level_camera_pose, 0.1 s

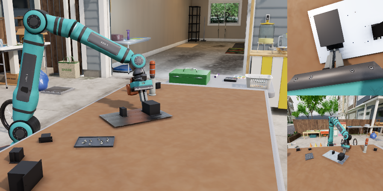R 4 437 1535, 17 94 -31, -87 0 -49, 6. Camera 475, 0 25 97, 100 0 0
R501609634517594469413500451006

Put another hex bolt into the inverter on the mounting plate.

R502611632517594469413499451000
